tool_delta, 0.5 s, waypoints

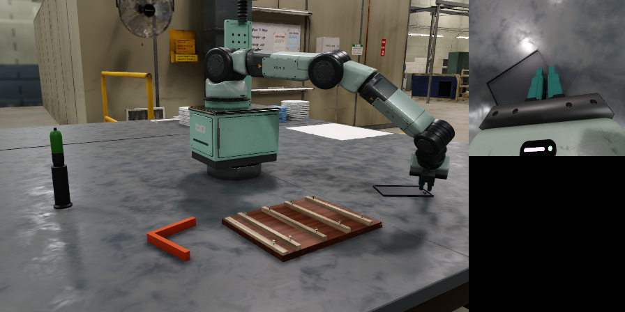R 574 340 1100, 28 75 60, 90 0 -43, 11. Camera 371, 0 22 97, 100 0 0

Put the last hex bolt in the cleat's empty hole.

R497501503503500497500
